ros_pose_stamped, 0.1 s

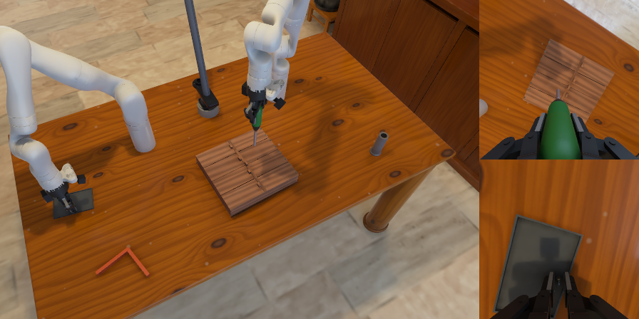R 245 -673 793, 13 1 -99, 98 14 13, 13. L 373 38 1073, 1 -2 -100, 50 -87 2, 37. Camera 1078 -391 1966, -51 27 -82, 45 89 1
right_pose: {position: {x: 0.2447, y: -0.6732, z: 0.7934}, orientation: {x: 0.655, y: 0.753, z: 0.047, w: 0.045}}
right_gripper: {position: 0.0135}
left_pose: {position: {x: 0.3730, y: 0.0375, z: 1.0726}, orientation: {x: 0.966, y: 0.258, z: 0.002, w: 0.011}}
left_gripper: {position: 0.0368}

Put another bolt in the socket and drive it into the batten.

right_pose: {position: {x: 0.2437, y: -0.6728, z: 0.7897}, orientation: {x: 0.655, y: 0.752, z: 0.053, w: 0.047}}
left_pose: {position: {x: 0.3728, y: 0.0372, z: 1.0738}, orientation: {x: 0.966, y: 0.258, z: 0.002, w: 0.011}}
left_gripper: {position: 0.0000}
